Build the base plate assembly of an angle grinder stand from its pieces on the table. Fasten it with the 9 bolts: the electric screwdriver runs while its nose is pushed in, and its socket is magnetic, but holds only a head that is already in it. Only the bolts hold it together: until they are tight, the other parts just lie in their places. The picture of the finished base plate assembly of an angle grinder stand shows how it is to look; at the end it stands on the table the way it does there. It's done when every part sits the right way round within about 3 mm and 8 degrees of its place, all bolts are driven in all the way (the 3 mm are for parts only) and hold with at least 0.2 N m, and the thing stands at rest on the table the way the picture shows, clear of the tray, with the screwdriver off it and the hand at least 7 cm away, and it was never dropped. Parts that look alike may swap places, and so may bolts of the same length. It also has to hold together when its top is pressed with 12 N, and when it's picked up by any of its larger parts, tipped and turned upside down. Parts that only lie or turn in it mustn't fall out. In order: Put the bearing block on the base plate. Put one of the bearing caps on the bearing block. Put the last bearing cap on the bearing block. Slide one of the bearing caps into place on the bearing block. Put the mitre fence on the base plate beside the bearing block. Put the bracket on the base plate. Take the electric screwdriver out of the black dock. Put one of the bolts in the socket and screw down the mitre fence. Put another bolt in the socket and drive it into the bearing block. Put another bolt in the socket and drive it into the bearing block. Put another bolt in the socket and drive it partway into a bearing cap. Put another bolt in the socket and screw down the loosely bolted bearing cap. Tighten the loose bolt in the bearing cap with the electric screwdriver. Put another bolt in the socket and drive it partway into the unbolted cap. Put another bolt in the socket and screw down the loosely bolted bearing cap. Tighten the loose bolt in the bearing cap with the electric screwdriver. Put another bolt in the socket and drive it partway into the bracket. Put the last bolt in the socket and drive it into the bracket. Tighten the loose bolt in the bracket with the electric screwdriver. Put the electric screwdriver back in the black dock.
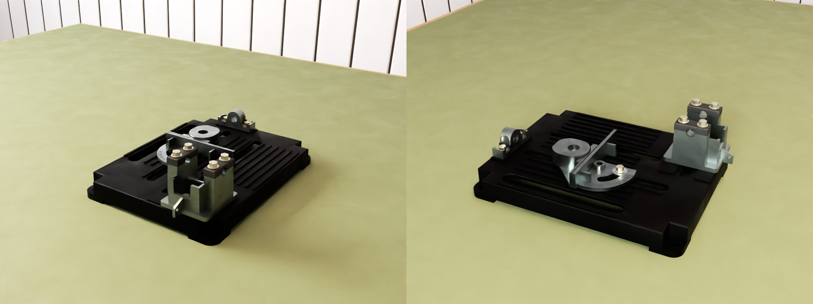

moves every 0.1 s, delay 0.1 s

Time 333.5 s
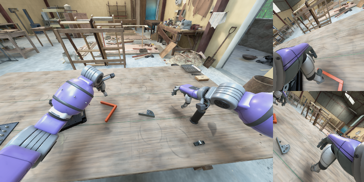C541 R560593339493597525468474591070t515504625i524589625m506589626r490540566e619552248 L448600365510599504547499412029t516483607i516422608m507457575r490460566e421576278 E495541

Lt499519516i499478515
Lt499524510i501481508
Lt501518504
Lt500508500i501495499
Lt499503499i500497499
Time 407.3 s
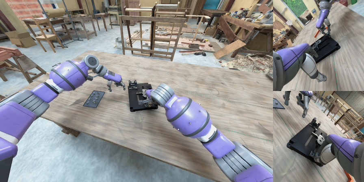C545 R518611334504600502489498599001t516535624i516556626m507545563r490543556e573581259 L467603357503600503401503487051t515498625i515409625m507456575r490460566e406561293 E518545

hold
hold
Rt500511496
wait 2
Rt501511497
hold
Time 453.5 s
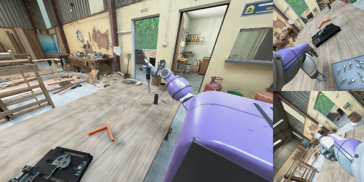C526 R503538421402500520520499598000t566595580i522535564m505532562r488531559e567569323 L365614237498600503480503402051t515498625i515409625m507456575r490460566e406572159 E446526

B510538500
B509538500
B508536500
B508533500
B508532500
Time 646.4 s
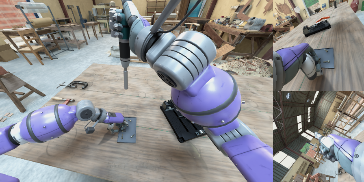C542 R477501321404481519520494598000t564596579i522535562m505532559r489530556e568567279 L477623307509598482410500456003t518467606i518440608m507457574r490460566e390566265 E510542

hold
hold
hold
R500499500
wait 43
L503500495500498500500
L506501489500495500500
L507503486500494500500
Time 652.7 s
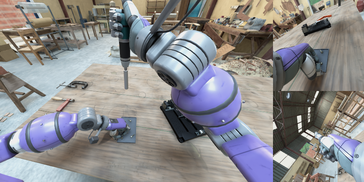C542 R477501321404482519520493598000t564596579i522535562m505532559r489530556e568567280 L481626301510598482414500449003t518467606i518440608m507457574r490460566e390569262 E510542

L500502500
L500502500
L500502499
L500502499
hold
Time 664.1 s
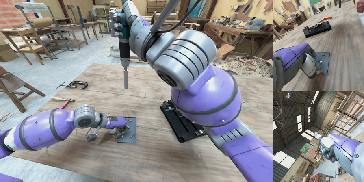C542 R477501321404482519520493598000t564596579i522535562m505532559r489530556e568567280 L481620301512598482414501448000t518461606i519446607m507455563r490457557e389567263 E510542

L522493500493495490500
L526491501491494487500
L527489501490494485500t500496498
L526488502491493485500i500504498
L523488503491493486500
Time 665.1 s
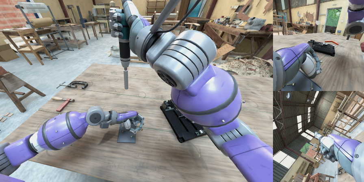C542 R477501321404482519520493598000t564596579i522535562m505532559r489530556e568567280 L506607302560570461433517428000t518461606i519446607m507455563r490457557e398579263 E510542

L508486506490493485500
L506484507491493485500
L503484506491493486500
L500485507490493486500
L498486507490494485500
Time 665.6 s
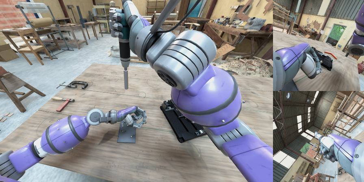C542 R477501321404482519520493598000t564596579i522535562m505532559r489530556e568567280 L510598306581543460448519417000t518461606i519446607m507455563r490457557e401584259 E510542

L497486507490494485500
L494487507490493486500
L491487507491493486500
L488487507491493486500
L486487507490494485500
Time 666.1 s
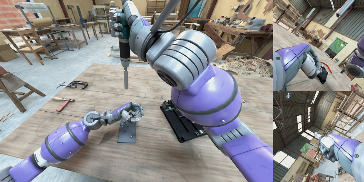C542 R477501321403482519520493598000t564596579i522535562m505532559r489530556e568567280 L507589310593513465463515408000t518461606i519446607m507455563r490457557e405590250 E510542

L483489508490494485500
L480491508490493485500
L478491508491493486500e507507481
L478492508492494487500
L481494506493496490500
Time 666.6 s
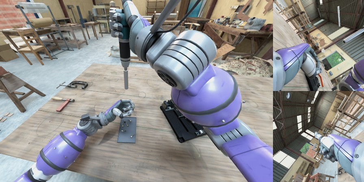C542 R477501321404482519520493598000t564596579i522535562m505532559r489530556e568567280 L497582315596483477478506403000t518461606i519447607m507455563r490457557e409595239 E510542

L487496503495497493500
L494498501
hold
hold
Li501503498
hold
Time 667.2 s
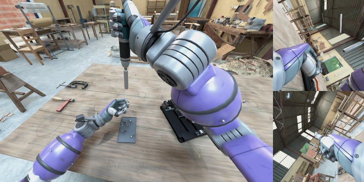C542 R477501321404482519520493598000t564596579i522535562m505532559r489530556e568567280 L492581317595474482482502402000t518461606i519447607m507455563r490457557e410596235 E510542

hold
hold
hold
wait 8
Li500503499
Lt501495497
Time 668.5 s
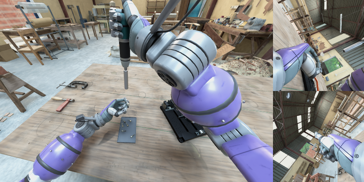C542 R477501321404482519520493598000t564596579i522535562m505532559r489530556e568567280 L493581317595474482482502402000t518461606i519446607m507455563r490457557e410596235 E510542

hold
hold
hold
hold
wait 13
Lt500496497
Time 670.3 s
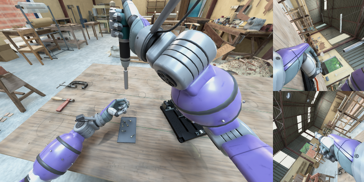C542 R477501321404482519520493598000t564596579i522535562m505532559r489530556e568567280 L493581317595474482482502402000t518460606i519446608m507455563r490457557e410596235 E510542

hold
hold
hold
hold
hold
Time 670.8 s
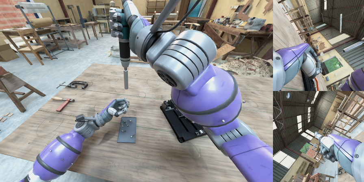C542 R477501321404482519520493598000t564596579i522535562m505532559r489530556e568567280 L493581317595474482482502402000t518461606i519446608m507455563r490457557e410596235 E510542

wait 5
L500497500500503499500
L499493501500507499500
L499489502499511500500
L500487501499514500500
L501485501499516499500
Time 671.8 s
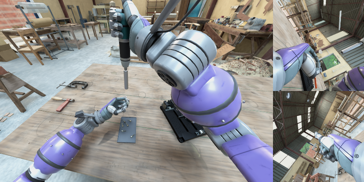C542 R477501321404482519521493598000t564596579i522535562m505532559r489530556e568567280 L492578317592473473473501404000t518461606i519446608m507455563r490457557e408595240 E510542

L500485501499517499500
L500485500499516499500
L499485500499516499500
L500484500499516500500e499489529
L500485501499516500500
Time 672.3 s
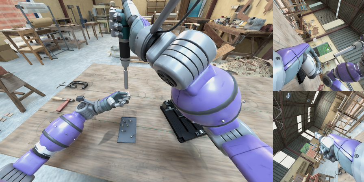C542 R477501321404482519521493598000t564596579i522535562m505532559r489530556e568567280 L492570316580470448445500416000t518461606i519446608m507455563r490457557e407590254 E510542

L500485501499515499500i501503498
L501487501499514499500
L501489500499510500500
L500491500500506500500t500496498
L500491500500503500500
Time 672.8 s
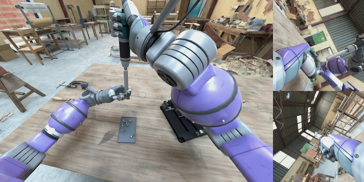C542 R477501321404482519521493598000t564596579i522535562m505532559r489530556e568567280 L491562315564468430426499433000t518460606i519446607m507455563r490457557e409586267 E510542

L500491501
L500494500t501496498
hold
hold
hold
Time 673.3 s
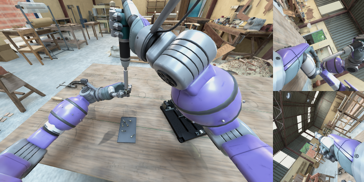C542 R477501321404482519520493598000t564596579i522535562m505532559r489530556e568567280 L491559315562468428424499435000t518460606i520446607m507455563r490457557e409585268 E510542

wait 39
Lt502496498
hold
hold
hold
hold
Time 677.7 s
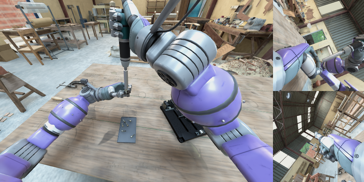C542 R477501321404482519520493598000t564596579i522535562m505532559r489530556e568567280 L491559315562468428424499435000t519460606i520446607m507455563r490457557e409585268 E510542

Lt500496498
hold
hold
hold
hold
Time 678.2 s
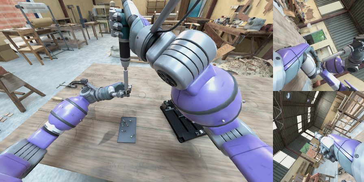C542 R477501321404482519520493598000t564596579i522535562m505532559r489530556e568567280 L491559315562468428424499435000t519460606i520446607m507455563r490457557e409585268 E510542

hold
L500500500499499500500
L500500500497497500500
L500500500496494499500e499506488
L500500500495493499500
L500501499494494500500e500508485
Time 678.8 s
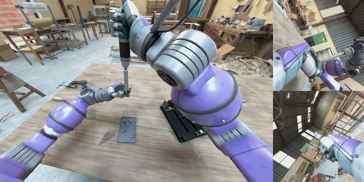C542 R477501321404482519520493598000t564596579i522535562m505532559r489530556e568567280 L491559316566465433428497431000t519460606i520446607m507455563r490457557e409586266 E510542

L500500499495494500500
L500500500497495500500
L500500500498498500500
hold
hold
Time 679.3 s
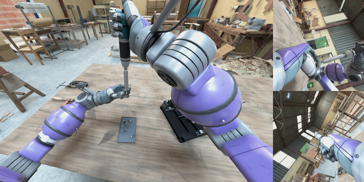C542 R477501321404482519520493598000t564596579i522535562m505532559r489530556e568567280 L492559316571461441433492426000t519460606i520446607m507455563r490457557e408589260 E510542

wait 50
L500499500501500500500
L500499500503501501500
L500498500504501502500
L500499500502500502500
L500499500501499501500
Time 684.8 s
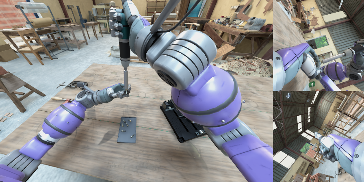C542 R477501321404482519520493598000t564596579i522535562m505532559r489530556e568567280 L492558316571464439433493426000t519460606i520446607m507455563r490457557e408588261 E510542

L500499500500498500500
L500499500500497500500
L500499499
L500499499500498500500
L500498500500498500500
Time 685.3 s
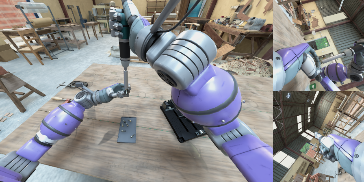C542 R477501321404482519520493598000t564596579i522535562m505532559r489530556e568567280 L492558316573464441435493424000t519460606i520446607m507455563r490457557e407588260 E510542

L500498500500498500500
hold
L500500499500499500500
hold
L500500500
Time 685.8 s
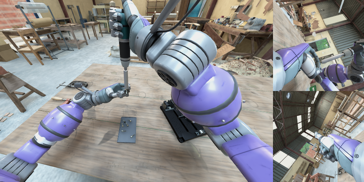C542 R477501321403482519520493598000t564596579i522535562m505532559r489530556e568567280 L492557316574465443438493422000t518460606i520446607m507455563r490457557e406588259 E510542

hold
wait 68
L500501500
L500503500
L500504500
hold
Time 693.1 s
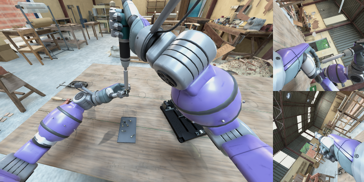C542 R477501321404482519520493598000t564596579i522535562m505532559r489530556e568567280 L492558316574465443438493422000t518460606i520446607m507455563r490457557e406588259 E510542

hold
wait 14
Li500503499
hold
Lt501495497
hold
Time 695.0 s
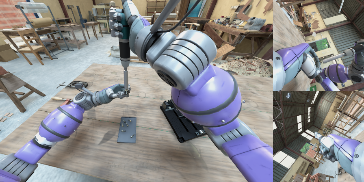C542 R477501321404482519520493598000t564596579i522535562m505532559r489530556e568567280 L492559316574465443438493422000t518460606i519446608m507455563r490457557e407588259 E510542

hold
hold
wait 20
Lt500495498
hold
hold
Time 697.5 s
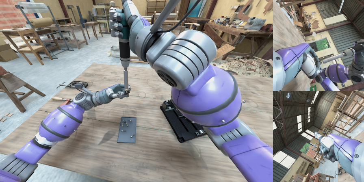C542 R477501321404482519520493598000t564596579i522535562m505532559r489530556e568567280 L492559316574465443438493422000t518460606i519446608m507455563r490457557e407588259 E510542

Li501504498
hold
hold
hold
hold
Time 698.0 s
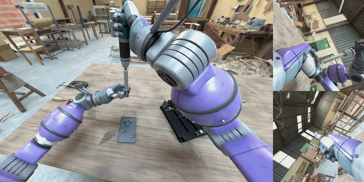C542 R477501321404482519520493598000t564596579i522535562m505532559r489530556e568567280 L492559316574465443438493422000t518460606i519446608m507455563r490457557e407588259 E510542

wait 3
L500499500
L500498500502503502500
L500497500504506504500
L500498500503504503500
L500499500501500501500t501496497
L500499499501498501500
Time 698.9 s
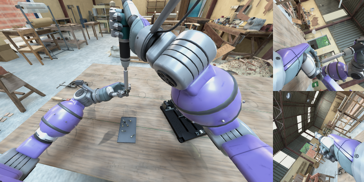C542 R477501321404482519521493598000t564596579i522535562m505532559r489530556e568567280 L492558316573469438434494425000t518460606i519446608m507455563r490457557e406586262 E510542

L500498499501498500500
L500499499500498500500
L500499500500498500500
L500499500500498500500
L500499499500498500500
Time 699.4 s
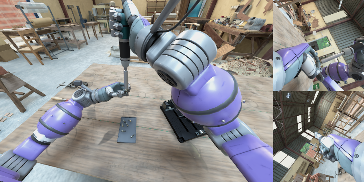C542 R477501321403482519520493598000t564596579i522535562m505532559r489530556e568567280 L492557316575470441437494423000t518460606i519446608m507455563r490457557e405586261 E510542

L500500499500498500500
hold
L500500500500499500500
hold
hold
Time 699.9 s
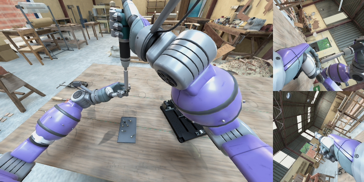C542 R477501321403482519520493598000t564596579i522535562m505532559r489530556e568567280 L492557315577470443439494421000t518460606i519446608m507455563r490457557e405587259 E510542

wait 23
Lt501496498
hold
hold
hold
hold
hold
hold
hold
hold
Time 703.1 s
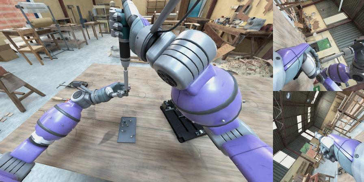C542 R477501321403482519520493598000t564596579i522535562m505532559r489530556e568567280 L492557316577470443439494421000t518460606i519446608m507455563r490457557e405587259 E510542

hold
hold
Li500504497
hold
hold
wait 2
